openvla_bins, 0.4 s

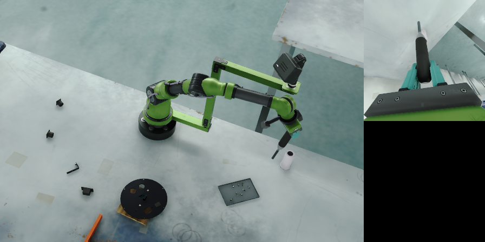R 425 40 1804, 32 43 84, -38 -76 53, 31. Camera 2383, 9 -66 -75

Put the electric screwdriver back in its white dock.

167 103 148 133 124 82 1
